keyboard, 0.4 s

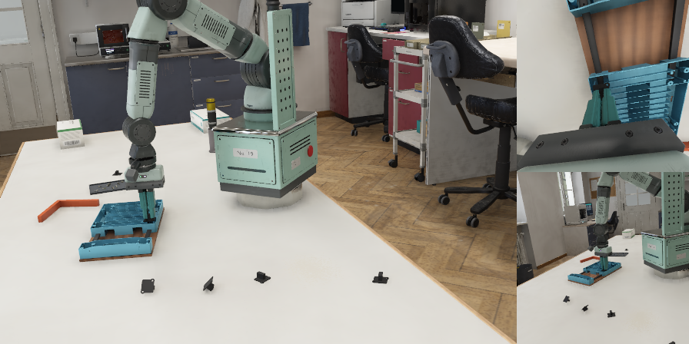R -321 536 1412, 0 100 0, -100 0 -6, 7. Camera 1347, -2 30 95, 100 6 0

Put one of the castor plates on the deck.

> f1 z15
